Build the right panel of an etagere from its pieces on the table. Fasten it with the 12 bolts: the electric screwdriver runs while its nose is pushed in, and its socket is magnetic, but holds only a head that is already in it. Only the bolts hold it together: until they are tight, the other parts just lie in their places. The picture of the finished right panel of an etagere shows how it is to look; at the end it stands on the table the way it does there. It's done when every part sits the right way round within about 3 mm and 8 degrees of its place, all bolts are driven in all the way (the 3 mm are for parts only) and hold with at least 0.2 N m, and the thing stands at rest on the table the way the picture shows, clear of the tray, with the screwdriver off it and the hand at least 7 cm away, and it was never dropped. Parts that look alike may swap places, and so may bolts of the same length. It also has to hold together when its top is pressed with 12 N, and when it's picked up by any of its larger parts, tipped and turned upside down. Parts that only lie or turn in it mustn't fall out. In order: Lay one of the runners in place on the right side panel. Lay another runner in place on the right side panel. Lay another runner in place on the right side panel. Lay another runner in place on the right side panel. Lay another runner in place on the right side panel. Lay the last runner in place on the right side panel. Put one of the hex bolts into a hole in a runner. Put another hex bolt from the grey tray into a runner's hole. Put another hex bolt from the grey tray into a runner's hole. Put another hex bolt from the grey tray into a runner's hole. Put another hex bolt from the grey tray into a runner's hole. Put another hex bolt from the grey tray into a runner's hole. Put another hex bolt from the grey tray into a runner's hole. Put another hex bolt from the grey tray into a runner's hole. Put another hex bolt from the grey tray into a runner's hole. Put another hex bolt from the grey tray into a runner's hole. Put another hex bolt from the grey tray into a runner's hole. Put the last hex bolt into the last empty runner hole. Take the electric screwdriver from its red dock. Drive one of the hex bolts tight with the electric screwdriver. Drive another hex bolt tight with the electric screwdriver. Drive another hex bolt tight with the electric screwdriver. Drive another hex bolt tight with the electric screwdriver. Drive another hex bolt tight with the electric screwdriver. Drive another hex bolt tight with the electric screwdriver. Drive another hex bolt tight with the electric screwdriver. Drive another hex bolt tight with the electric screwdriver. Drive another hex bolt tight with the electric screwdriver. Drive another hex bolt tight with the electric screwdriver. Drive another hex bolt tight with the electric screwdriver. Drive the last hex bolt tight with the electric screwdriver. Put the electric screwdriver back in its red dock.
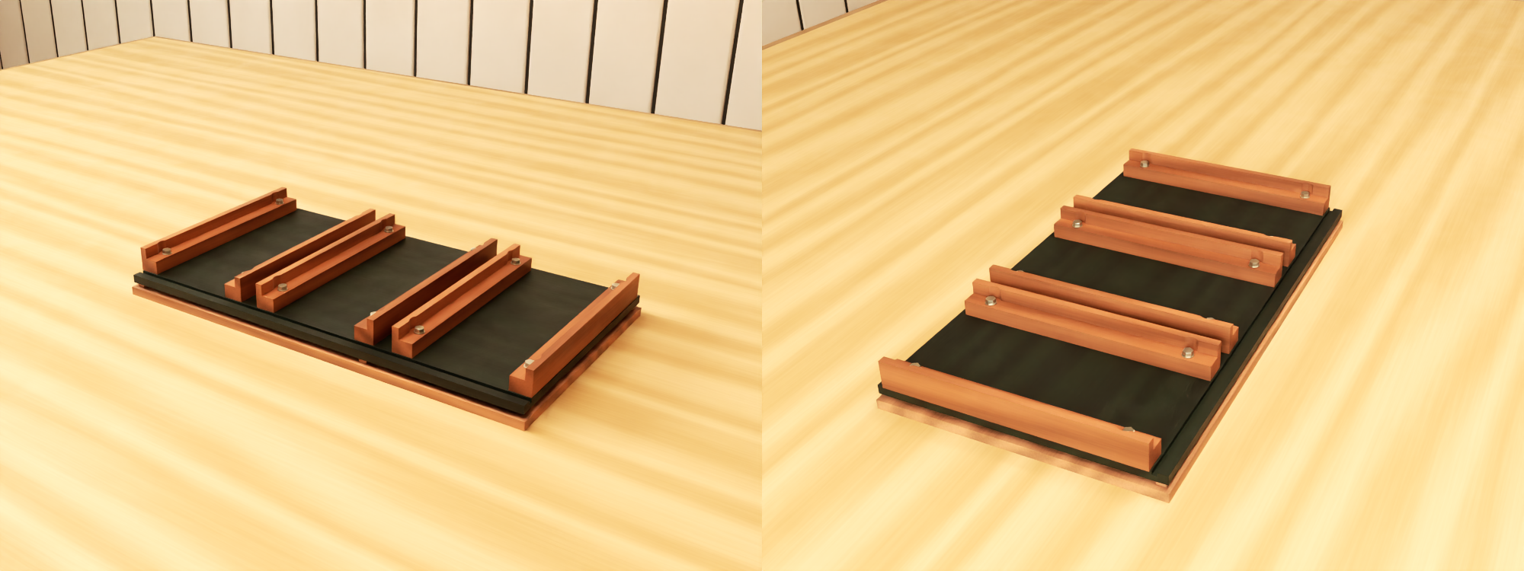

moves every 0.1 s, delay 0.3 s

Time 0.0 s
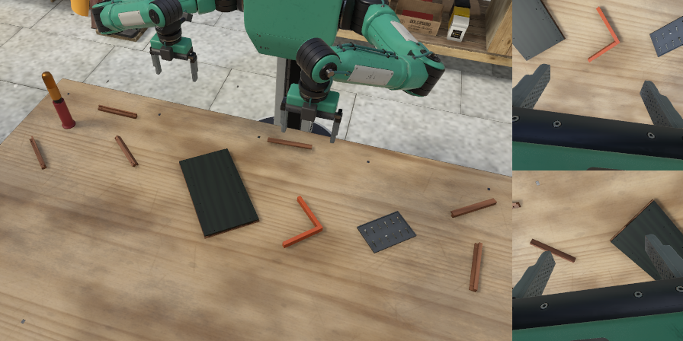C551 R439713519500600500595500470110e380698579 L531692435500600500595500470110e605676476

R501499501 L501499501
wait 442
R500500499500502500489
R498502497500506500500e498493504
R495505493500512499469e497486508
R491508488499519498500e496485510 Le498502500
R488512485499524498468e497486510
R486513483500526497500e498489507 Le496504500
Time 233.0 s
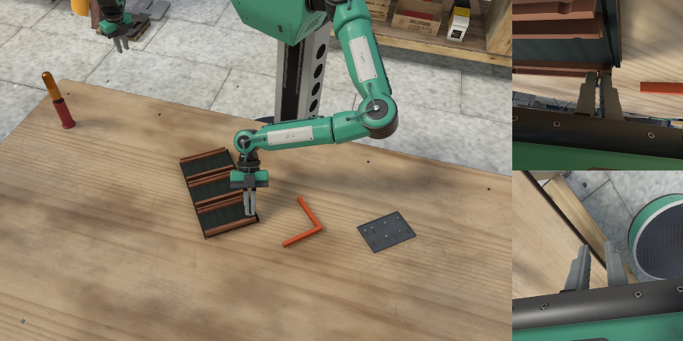C551 R376745598500600500568500573018e386680690 L495773431502572431600500503006e582702462

hold
hold
hold
hold
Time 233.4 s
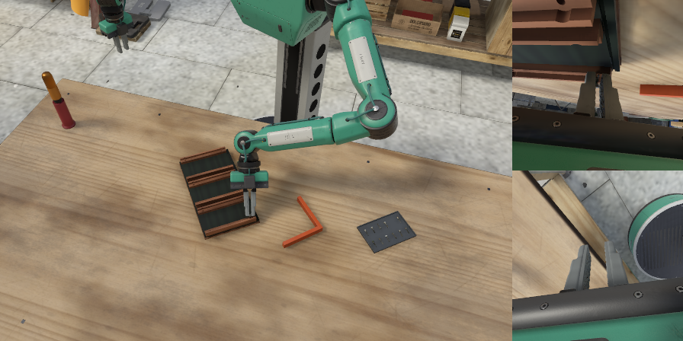C551 R376745598500600500568500573018e386680690 L495774431502572431600500503006e582702462

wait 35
L501499501500500500507
hold
hold
hold
L501499500
L501496500
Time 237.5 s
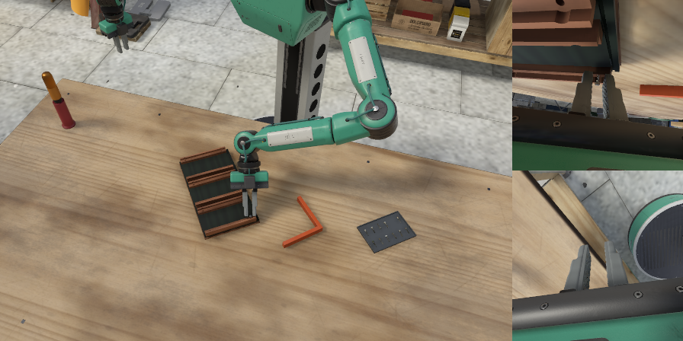C551 R376745598500600500568500573018e386680690 L495774431502573431600500503013e582702462

L502491500
L506484500502500501500
L513479499505499502503
L525481498511499503500
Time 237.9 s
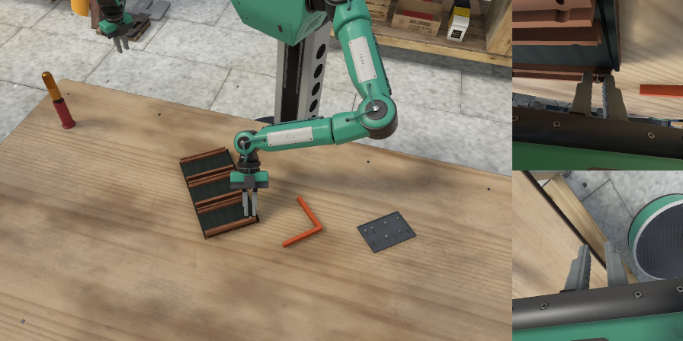C551 R376745598500600500568500573018e386680690 L495773431502573431600500503013e582702462

L537486497516498505500e542478505
L546490497518497506500
L551492498520497506504
L552494498521497506500
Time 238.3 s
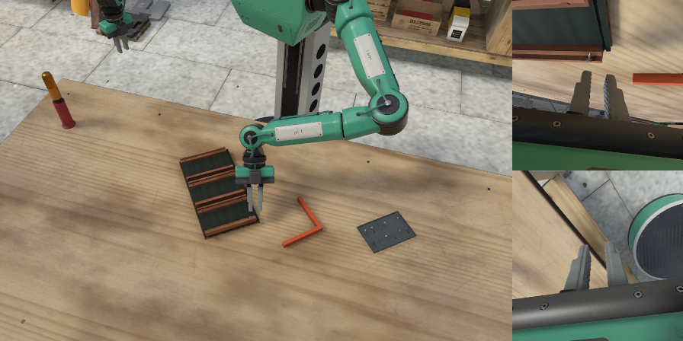C551 R376745598500600500568500573018e386680690 L501766430501578438600502504016e590697462

L550496497521497505500
L551499497522497505500
L551501497522497505500
L551501497521496505500e523486515
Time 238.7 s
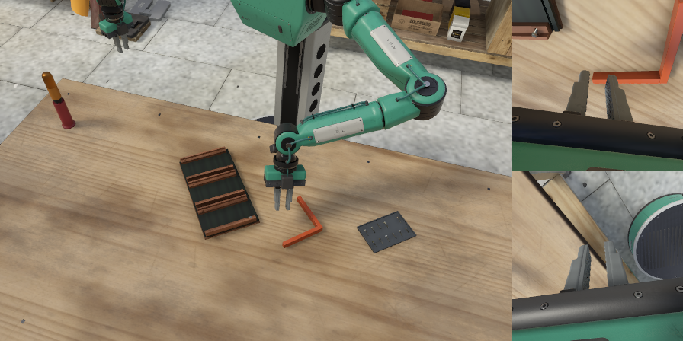C551 R376745598500600500568500573018e386681690 L521763429496592462599509510020e612688468

L551500497521496504500
L550501499521497503500
L549502500522497503500
L548503498521497503500
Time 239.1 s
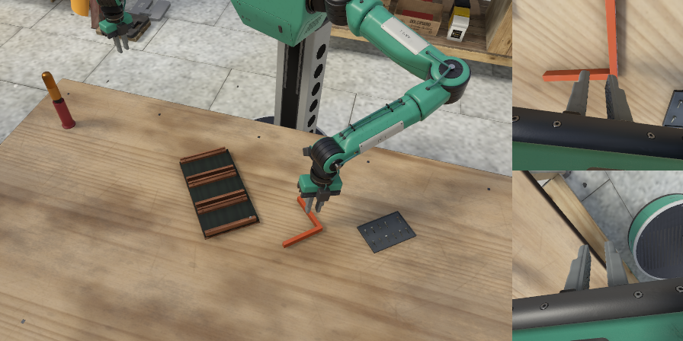C551 R376745598500600500568500573018e386680690 L543763427490599493598511519020e626681476

L549506497521497503500
L550508498521497502500
L549509499521497502500
L543510500519497501500
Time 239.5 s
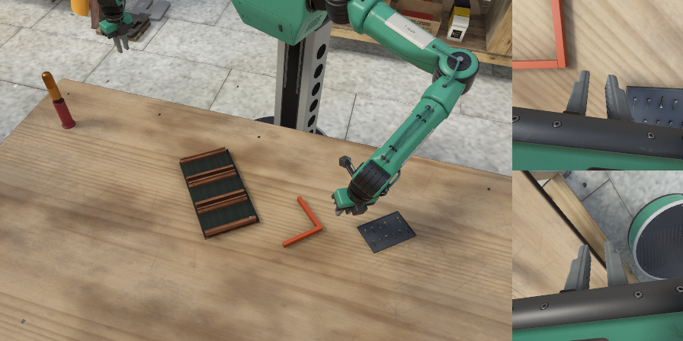C551 R376745598500600500568500573018e386680690 L564764426484596524596509526020e630679480

L537511500516498501500
L525511500510499500500
L513510501505500499500
L505506502502500499500
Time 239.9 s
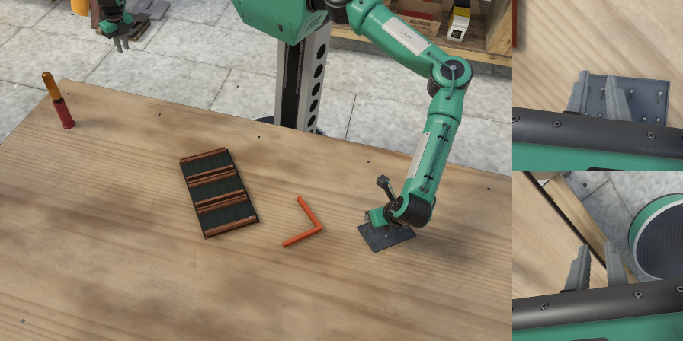C551 R376745598500600500568500573018e386680690 L585768425479583551594503533020e626684477

hold
hold
L500499500
hold
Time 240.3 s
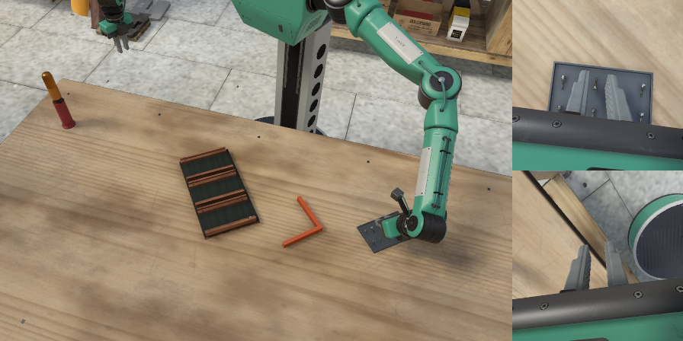C551 R376745598500600500568500573018e386680690 L592772425478577559594500534020e621689475

hold
hold
hold
hold
hold
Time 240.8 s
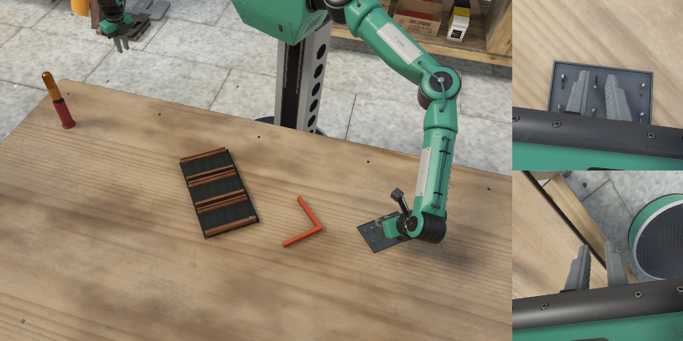C551 R376745598500600500568500573018e386680690 L592772425478578559594500534020e621689474

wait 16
L500502502500500500496
L500506502
L501510502e493504496
L501514502
L500513502500500500500
L500510502
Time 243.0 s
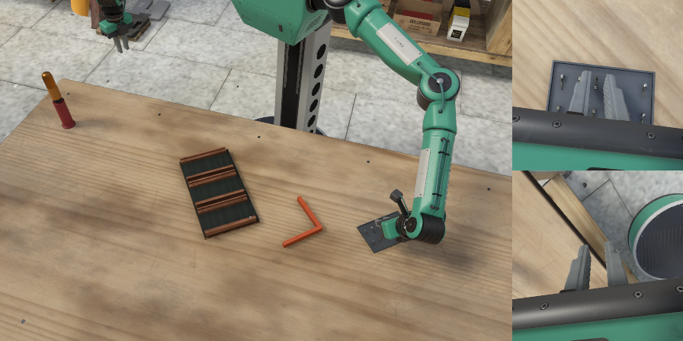C551 R376745598500600500568500573018e386680690 L592774425478578559594500534016e620690474

L501505501
L501501501500500500503
L500501501500500500496
L500501501500500500496
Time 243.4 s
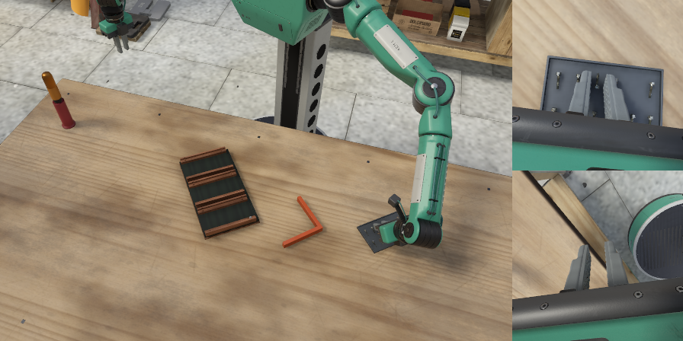C551 R376745598500600500568500573018e386679690 L592779425478577560594500534016e618692473

L500501501499500500497
hold
L500501501500500500497
L499501501500500500497
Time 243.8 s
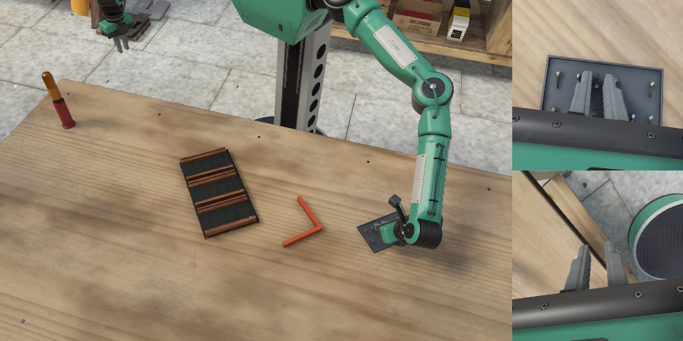C551 R376745598500600500568500573018e386679690 L592779425478577560594500534015e617692473

hold
L499501501500500500497
hold
hold
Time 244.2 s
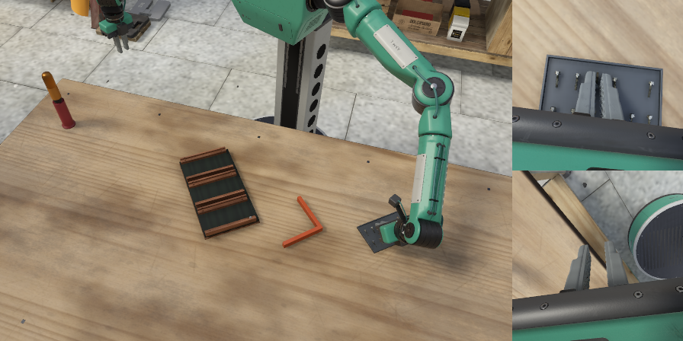C551 R376745598500600500568500573018e386679690 L592779425478577560594500534007e618692473

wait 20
L500500501
L499497501
L499492501499500500500
L493485500497500499500
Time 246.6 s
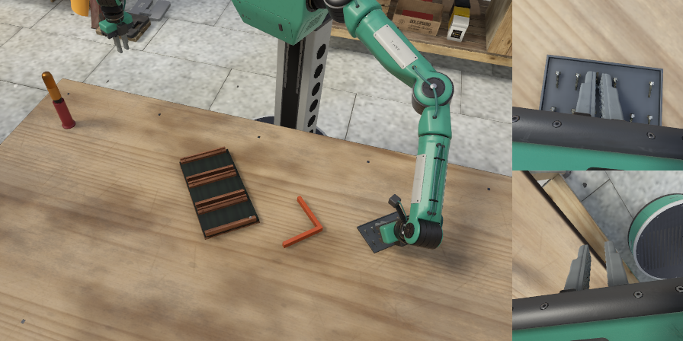C551 R376745598500600500568500573018e386679690 L592779425478577560594500534006e617692473

L485480499495500498500
L471481499491500497500
L460485499488500496500
L454487499486500495500
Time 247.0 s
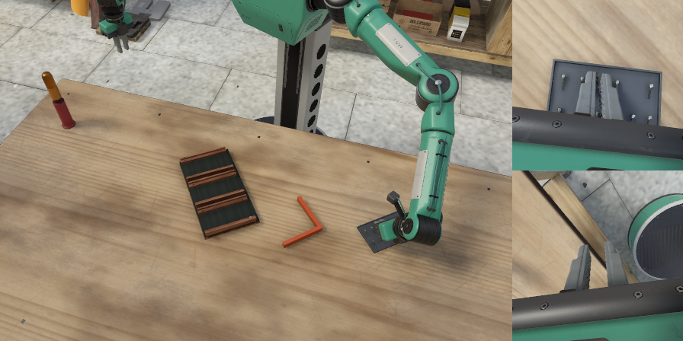C551 R376745598500600500568500573018e386679690 L590775425479579558594500534006e620690474

L453488498485500495500
L452489499485500495500
L454491499485500495500
L452493499485500495500e488498491
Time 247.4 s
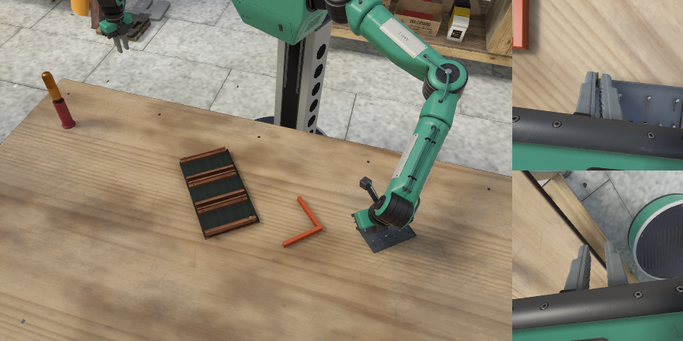C551 R376745598500600500568500573018e386679690 L573769424485590542594499534006e624684476

L450494499485500495500
L451495498485500495500
L452496498485500495500
L452497499485500495500
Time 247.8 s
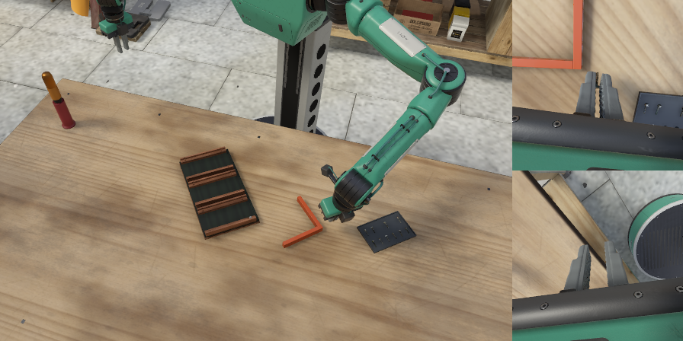C551 R376745598500600500568500573018e386680690 L552766424493598521594499534006e621683473

L450496499484500495500
L449495498484500495500
L451495497484500495500
L452496497485500494500e453504485
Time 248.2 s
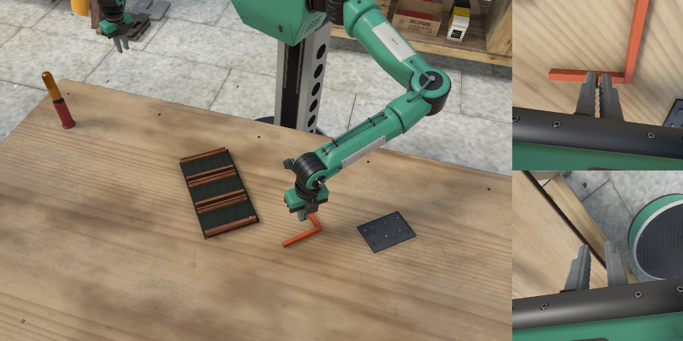C551 R376745598500600500568500573018e386680690 L533765423500600501594500534006e611685468

L451496497485500495500
L450498498484500495500
L452501498484500494500
L451502498485500494500
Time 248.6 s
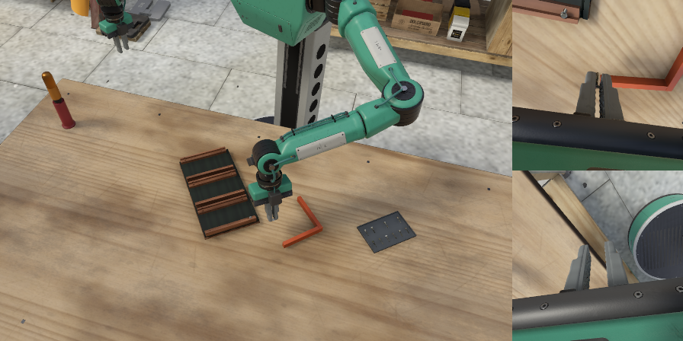C551 R376745598500600500568500573018e386680690 L508763421509596475594500534006e593688461

L451502499485500495500e440507500
L452503499484500495500
L454503499485500495500
L463506501488500496500
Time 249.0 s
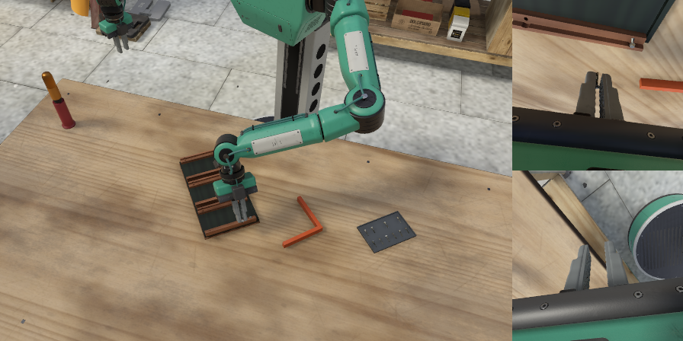C551 R376745598500600500568500573018e386680690 L487764420517587454594500535006e570692458

L474509501491500497500
L487511500495500498500
L496511500
L501507500499501500500
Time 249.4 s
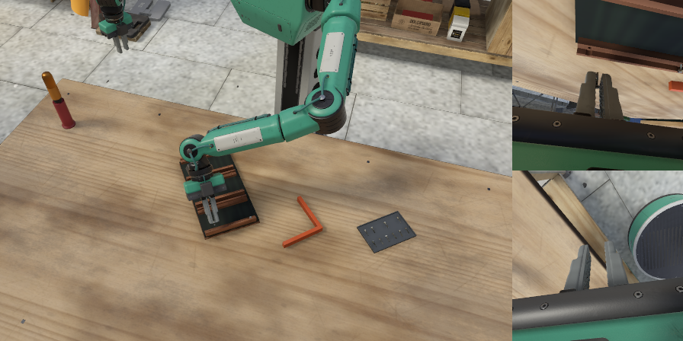C551 R376745598500600500568500573018e386679690 L469765420522576439594500535006e546695461

hold
L501500500
hold
hold
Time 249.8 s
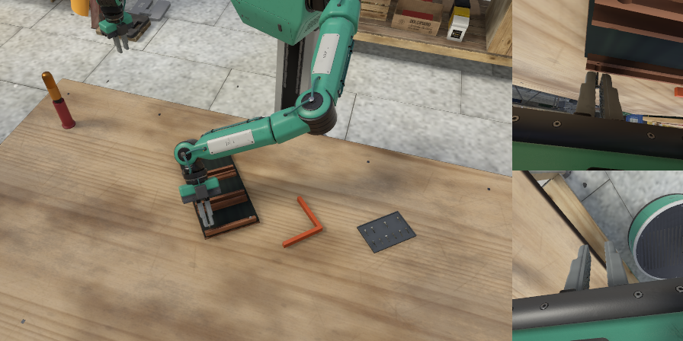C551 R376745598500600500568500573018e386679690 L466770420524572435594500534006e540698463

hold
L502499500
Le497497499
hold
hold
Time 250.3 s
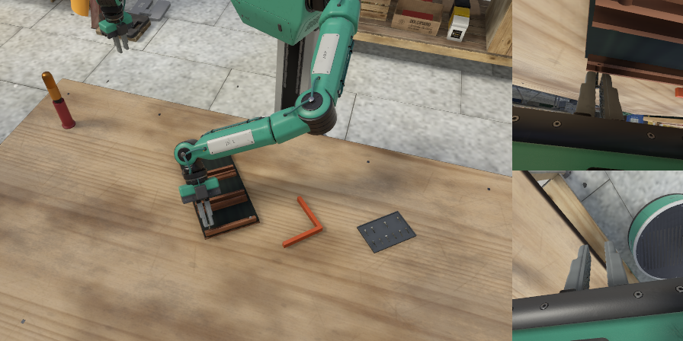C551 R376745598500600500568500573018e386679690 L465770420523572435594500534006e540698464

hold
hold
hold
hold
hold
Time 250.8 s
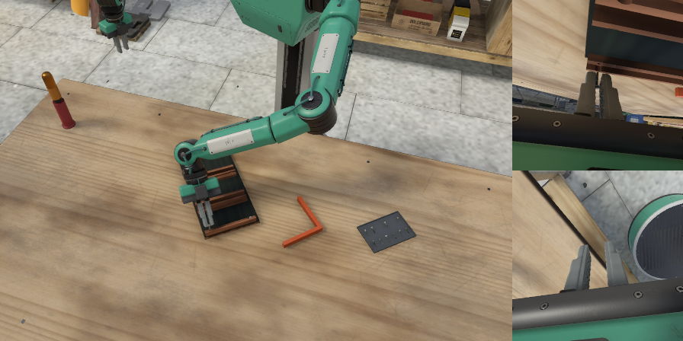C551 R376745598500600500568500573018e386680690 L465770420523572435594500534006e540697463

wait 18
L501501500
L501504500
L501505500
L502504500
L501502499
L501502500
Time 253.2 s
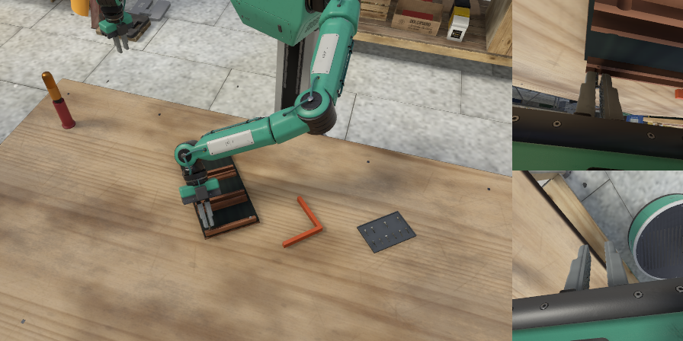C551 R376745598500600500568500573018e386680690 L465771420524572435594500534006e540698463

L501502501
L501502501
L501502500
L501499500
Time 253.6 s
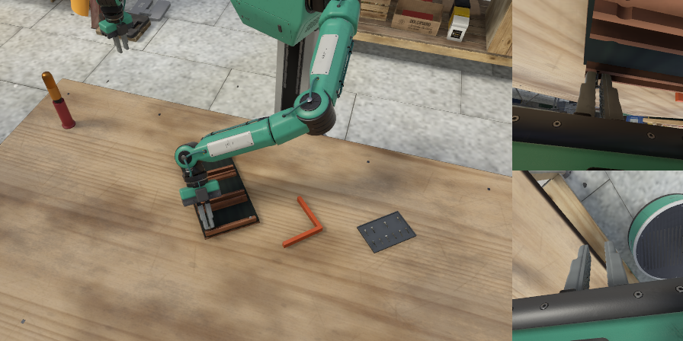C551 R376745598500600500568500573018e386680690 L466773420524572435594500534006e539699464

hold
hold
hold
hold
